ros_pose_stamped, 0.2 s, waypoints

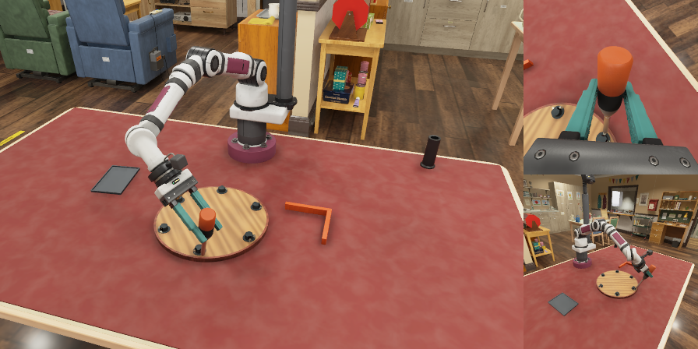R 595 82 138, 23 69 -68, 87 -46 -17, 34. Camera 1225 368 724, -81 -22 -54, -27 96 1
pose: {position: {x: 0.5948, y: 0.0820, z: 0.1381}, orientation: {x: -0.802, y: -0.446, z: -0.294, w: 0.270}}
gripper: {position: 0.0344}

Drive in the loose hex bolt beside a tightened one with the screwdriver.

pose: {position: {x: 0.5948, y: 0.0825, z: 0.1448}, orientation: {x: -0.800, y: -0.444, z: -0.300, w: 0.271}}
gripper: {position: 0.0246}
